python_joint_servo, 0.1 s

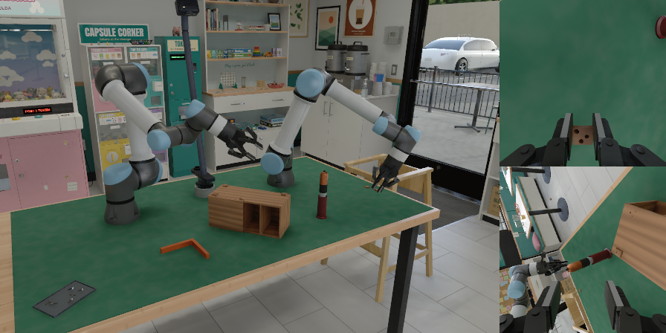R joints 23 -6 124 167 61 74, 443 17 336, 41 70 -58, -40 -43 -81, 45. L joints -40 23 96 94 81 -80, 552 609 108, -22 -38 -90, -57 -70 44, 20. Camera 1676 -737 758, -81 48 -32, 51 86 0
right.servo_j([0.404, -0.104, 2.171, 2.913, 1.061, 1.290])
right.gripper.move(0.045)
left.servo_j([-0.694, 0.395, 1.681, 1.641, 1.422, -1.391])
left.gripper.move(0.020)

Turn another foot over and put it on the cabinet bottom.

right.servo_j([0.469, 0.045, 2.169, 3.253, 1.056, 1.647])
left.servo_j([-0.642, 0.433, 1.602, 1.453, 1.344, -1.304])
left.gripper.move(0.014)
